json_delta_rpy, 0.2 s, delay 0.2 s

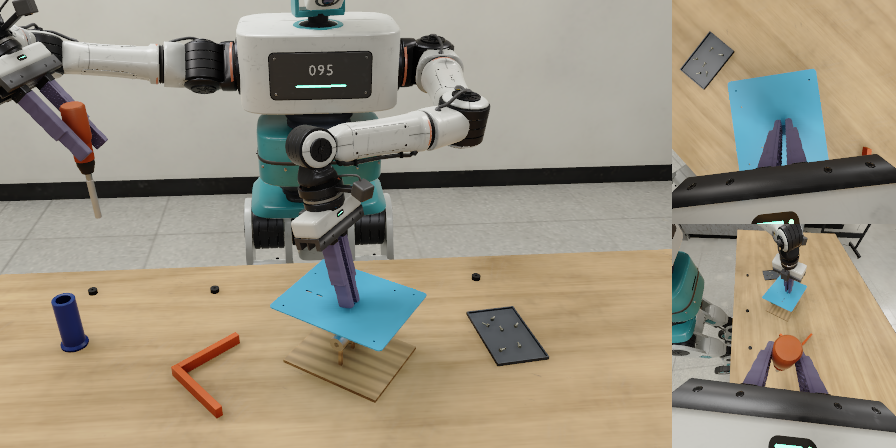R 434 -376 1132, 17 62 -76, 97 -26 0, 38. L 541 19 897, 15 21 -97, 81 -59 0, 8. Base. Camera 1356 -65 1503, -87 7 -50, 8 100 0

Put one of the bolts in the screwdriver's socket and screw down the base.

{"right": {"grip": 0.22}, "left": {"position": {"x": -0.4, "y": 1.0, "z": -1.8}, "grip": 0.00}}
